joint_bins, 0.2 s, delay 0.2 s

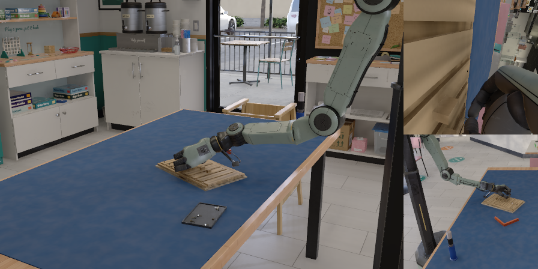R joints 38 12 68 60 -33 -139, 645 -333 30, 56 -64 -53, 75 66 0, 0, tips 22 46 128, 25 67 130, 8 53 84, -13 50 75. Torso joints 705. Base. Camera 757 1294 637, -12 -95 -28, -99 12 -1

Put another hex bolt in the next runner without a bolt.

128 128 127 129 129 126 0 128 128 128 128 128 128 128 128 128 128 128 128 128 128 128 128
